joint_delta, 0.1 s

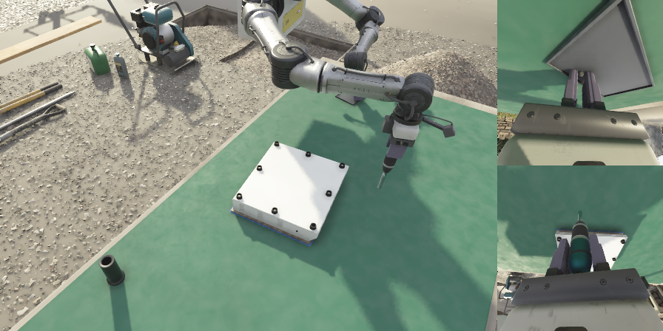R joints 87 54 -81 57 85 -93 -11, 610 -541 264, 1 1 -100, 22 -97 0, 31. L joints 57 25 -94 112 40 -90 109, 406 57 21, 26 9 -96, -32 95 0, 12. Torso joints 328. Base. Camera 582 -1326 878, -33 63 -70, 89 46 -1

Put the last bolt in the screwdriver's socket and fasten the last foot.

R501500500499500499500469 L500500502499505502497494 B500500500
